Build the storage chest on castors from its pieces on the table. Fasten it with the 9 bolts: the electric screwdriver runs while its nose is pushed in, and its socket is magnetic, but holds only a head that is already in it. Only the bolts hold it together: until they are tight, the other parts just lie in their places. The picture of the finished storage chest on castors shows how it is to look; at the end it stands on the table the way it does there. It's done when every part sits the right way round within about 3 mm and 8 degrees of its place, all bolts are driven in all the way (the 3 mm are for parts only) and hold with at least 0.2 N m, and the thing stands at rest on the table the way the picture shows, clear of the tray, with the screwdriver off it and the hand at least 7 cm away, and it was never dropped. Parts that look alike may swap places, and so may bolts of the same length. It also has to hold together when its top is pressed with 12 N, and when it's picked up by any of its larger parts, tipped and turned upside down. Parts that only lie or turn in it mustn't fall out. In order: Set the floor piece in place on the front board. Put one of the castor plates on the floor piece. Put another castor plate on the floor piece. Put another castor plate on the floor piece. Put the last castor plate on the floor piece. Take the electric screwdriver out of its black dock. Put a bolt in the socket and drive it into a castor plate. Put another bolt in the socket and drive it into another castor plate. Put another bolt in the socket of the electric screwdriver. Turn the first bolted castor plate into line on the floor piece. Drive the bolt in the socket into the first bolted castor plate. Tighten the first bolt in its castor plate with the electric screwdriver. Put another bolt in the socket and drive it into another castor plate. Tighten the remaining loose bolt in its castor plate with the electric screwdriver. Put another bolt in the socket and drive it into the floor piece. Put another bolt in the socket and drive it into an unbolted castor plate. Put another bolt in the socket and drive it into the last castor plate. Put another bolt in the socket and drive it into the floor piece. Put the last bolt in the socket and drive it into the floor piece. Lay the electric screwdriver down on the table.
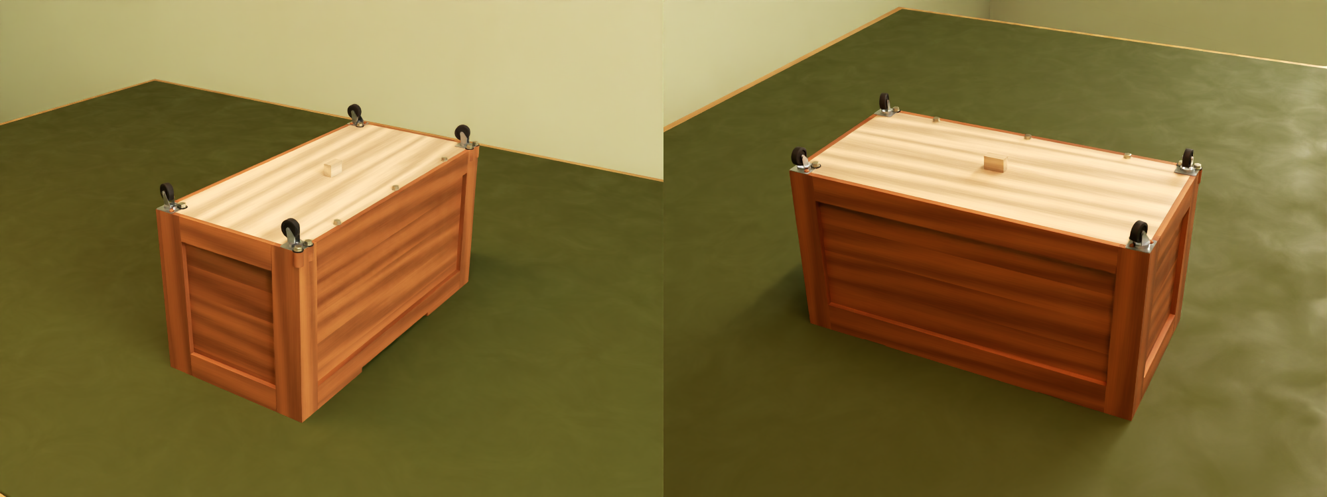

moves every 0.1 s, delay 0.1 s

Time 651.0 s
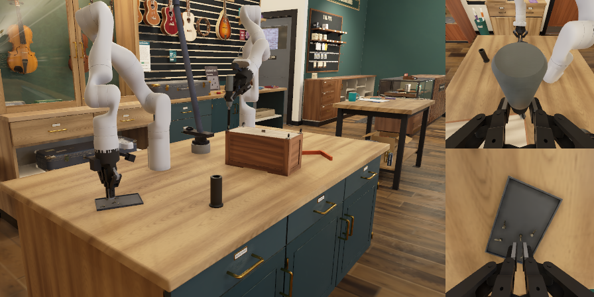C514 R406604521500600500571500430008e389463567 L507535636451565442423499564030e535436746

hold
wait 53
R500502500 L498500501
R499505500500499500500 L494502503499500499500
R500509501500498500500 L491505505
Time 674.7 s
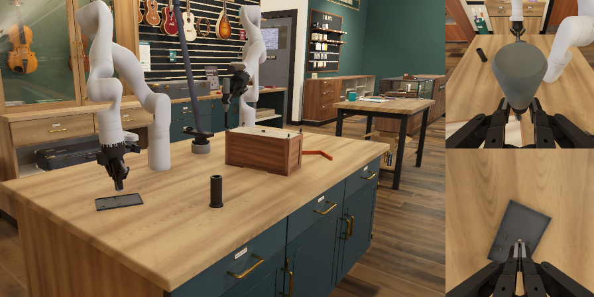C514 R417596528509599512574502433005e388462569 L504538638451565442423500564030e535436746

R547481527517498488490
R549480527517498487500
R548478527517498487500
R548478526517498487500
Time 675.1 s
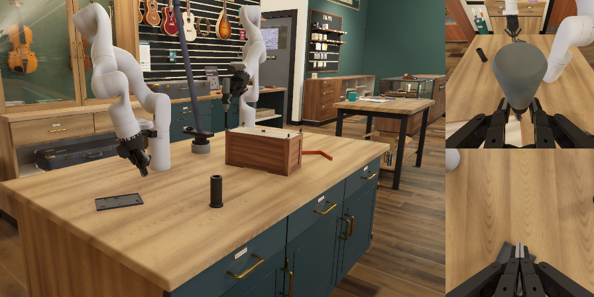C514 R437587539524591534577504436000e387466564 L504538638451565442423500564030e535436746

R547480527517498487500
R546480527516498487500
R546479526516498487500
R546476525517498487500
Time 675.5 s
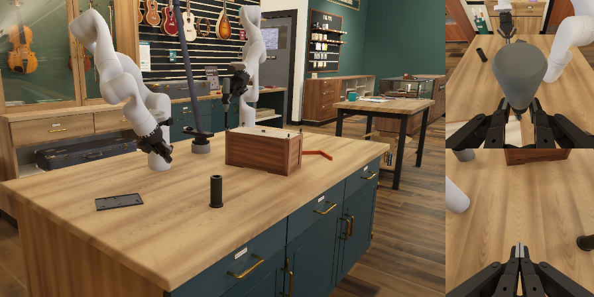C514 R456579550537576553579504439000e387472557 L504538638451565442423500564030e535436746

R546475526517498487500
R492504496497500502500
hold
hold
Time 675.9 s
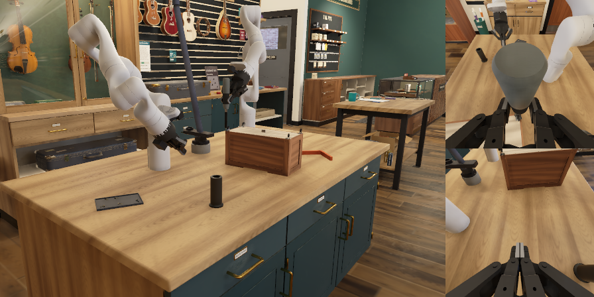C514 R458577551539573556579504439000e386473556 L504538638451565442423500564030e535436746

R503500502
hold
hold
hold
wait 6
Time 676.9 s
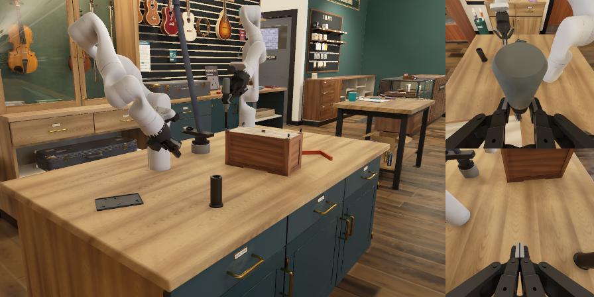C514 R459577551539573556580504440000e387474555 L504538638451565442423500564030e535436746

hold
R500500500
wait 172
R496501498500501502500 L500501500
R491501496499503503500 L500502500
R483500492497505506500 L500503501
R475499489495507510514 L501502501
R469500485493508513506
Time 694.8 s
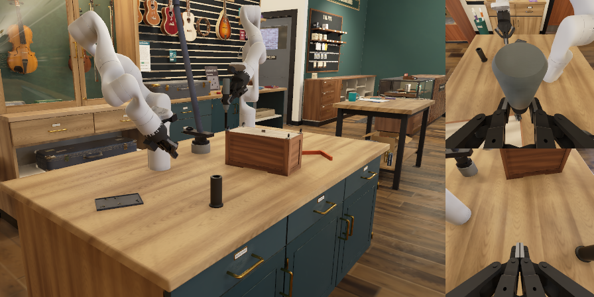C514 R453577549537577552576508435000e387469560 L504539638451565442423500564030e535436745

R464502482493510514507
R463502482492511514500
R464500482491512514500
R465498482491512513500
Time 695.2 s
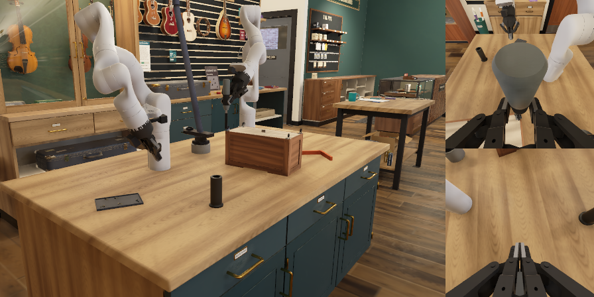C514 R439578542527588539563514424004e390460569 L504539638451565442423500564030e535436745

R463498481491512513504
R462499481491512512500
R461500482490512512500
R460501482489513511500
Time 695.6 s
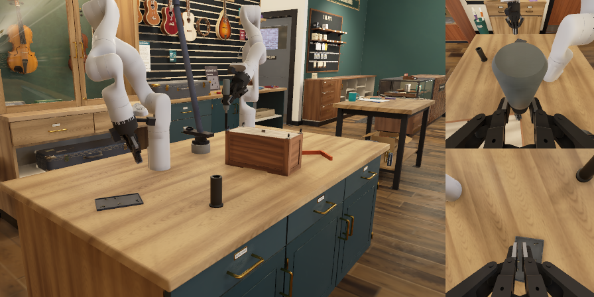C514 R423578534516596523546513412006e394454577 L504539638451565442423500564030e535436745

R461501482489513511503
R462502482489513510500
R465505484489512509500
R473514489492509507500
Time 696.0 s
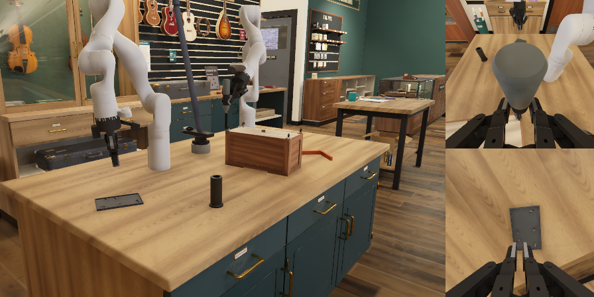C514 R407579527504600506527505404009e397450583 L504539638451565442423500564030e535436745

R485522493495505504500
R495523498
R500517500
R502509501
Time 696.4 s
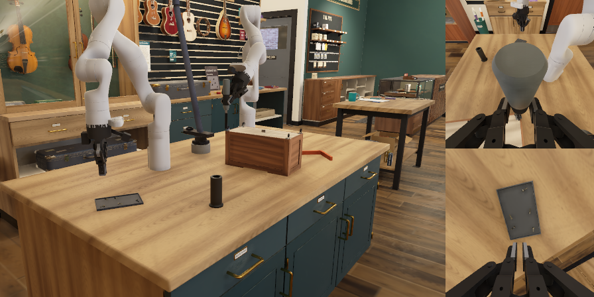C514 R401587524500600500520500402009e396452580 L504539638451565442423500564030e535436745

hold
hold
hold
hold
hold
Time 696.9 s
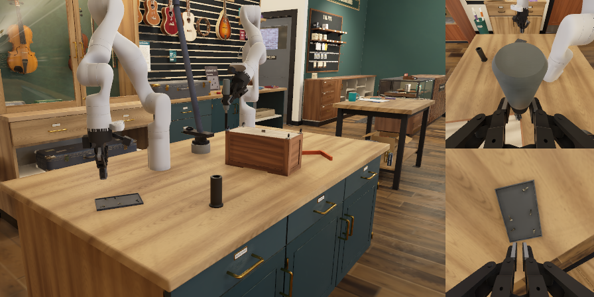C514 R401588524500600500520500402009e396452579 L504539638451565442423500564030e535436745

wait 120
L500501500
L500502500
L500503500
L500502499
L500502499
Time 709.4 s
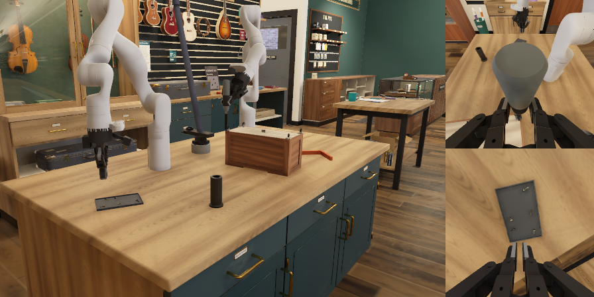C514 R401588524500600500520500402009e396452579 L504540638451565442423500564030e535436744

hold
hold
hold
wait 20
R501501499500498500500 L500501501
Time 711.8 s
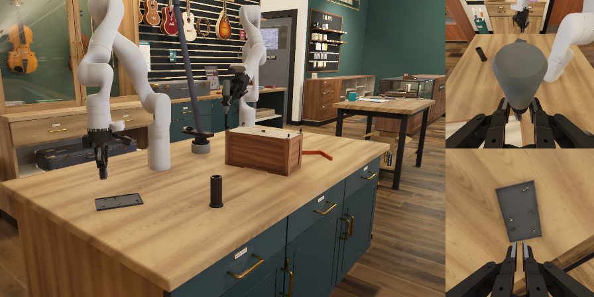C514 R401588524500600500520500402009e396452579 L504540638451565442423500564030e535436744

R502502498500496500500 L501501502
R505503496500492500500
R507504494500487500500 L501501502
R508506493500483500500
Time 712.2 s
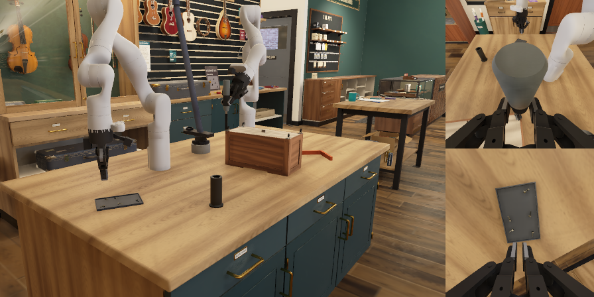C514 R403589523500600500532500405009e395453577 L504540638451564441423500564030e535436745

R509508493500482500500 L501501502
R509507493500482500500
R509507494500482500500 L501500501
R508506495500482500500
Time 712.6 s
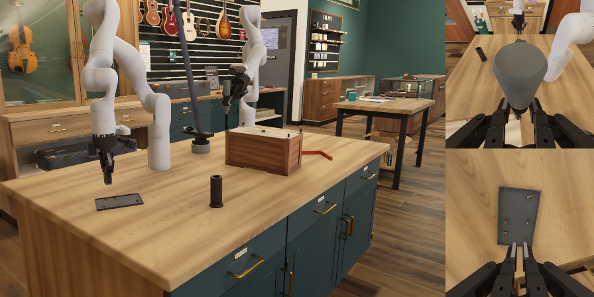C514 R406592520500600500555500417009e393456574 L504540639451564441423500564030e535436745

R510507495500482499500
R511509494500482499500
R509512495500482500500
R507515495500485500500
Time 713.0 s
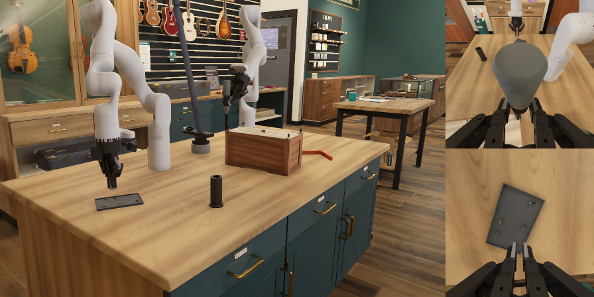C514 R410596518501600500575500434009e391460569 L504540639451564441423500564030e535436745

R504518496500489500500
R503518498500494500500
R502513500
R500507501
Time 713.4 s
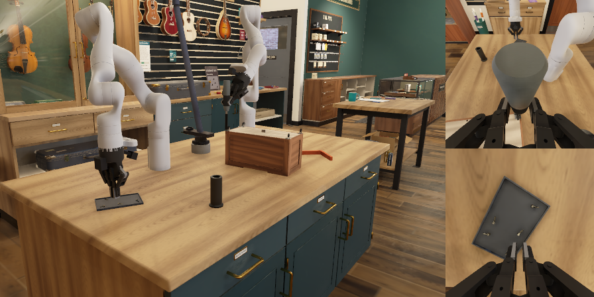C514 R412603517500600500582500443009e390464564 L504540639451564441423500564030e535436745

hold
hold
hold
R500500500
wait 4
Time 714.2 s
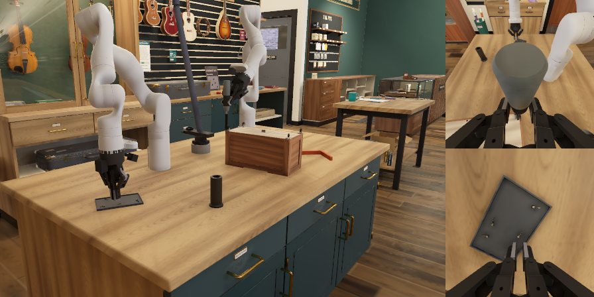C514 R412604517500600500582500442009e390465564 L504540639451564441423500564030e535436745

hold
hold
hold
hold
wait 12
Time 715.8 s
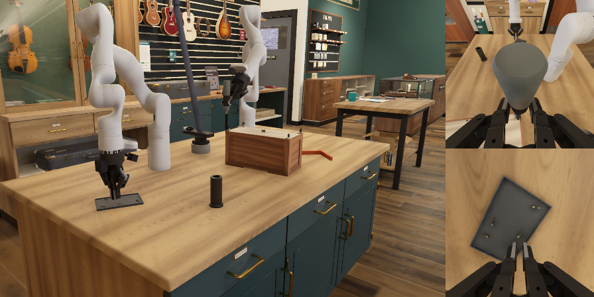C514 R412604517500600500582500442009e390465564 L504540639451564441423500564030e535436745

hold
hold
hold
hold
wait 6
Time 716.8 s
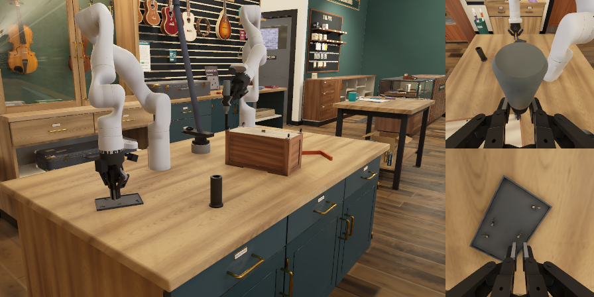C514 R412604517500600500582500442009e390465564 L504540639451564441423500564030e535436745

hold
hold
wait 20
R499500500500501500500
R497500499500504500500 L500501500
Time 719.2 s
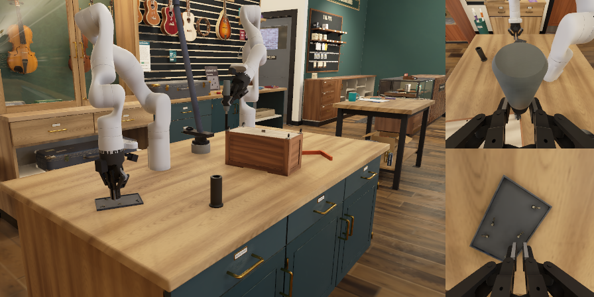C514 R412604517500600500582500442009e390465564 L504540639451564441423500564030e535436745

R494500498500508500500 L500502499
R491500496500513500500
R488501496500517500500 L500503500
R487501497500519500500
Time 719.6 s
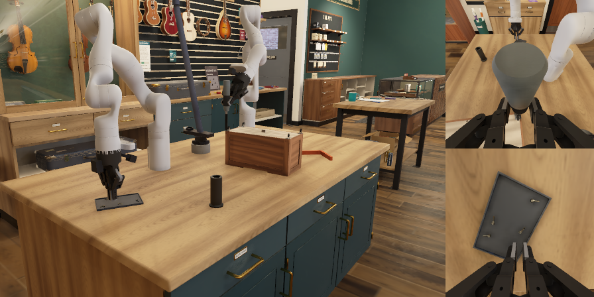C514 R408604516501600500570500429009e390464564 L504540639451564441423500564030e535436744

R486501498500520501500
R487500497500520501500 L500503500
R488500497500519500500
R488500497500517500500
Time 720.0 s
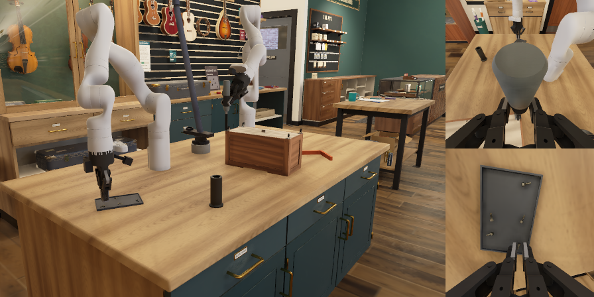C514 R403604515500600500547500412009e391464564 L504540638451564441423500564030e535436744

R490500497500514500500 L500503501
R494500498500510500500
R496501499500506500500
hold
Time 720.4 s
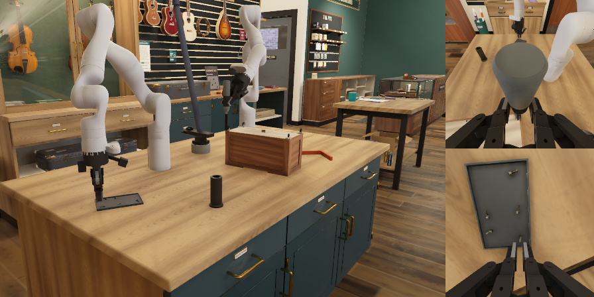C514 R400604514500600500532500405009e391464564 L504540639451564441423500564030e535436744

L499504500
hold
hold
hold
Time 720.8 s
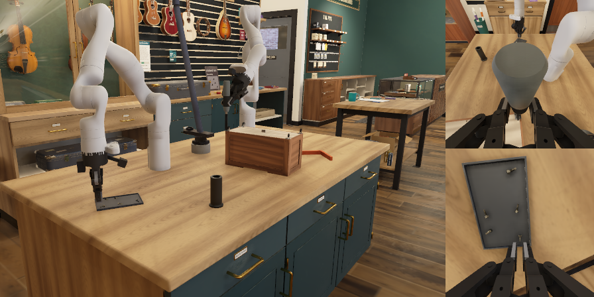C514 R400604514500600500532500405009e391464563 L504541638451565441423500564030e535436744

hold
L500503500
hold
hold
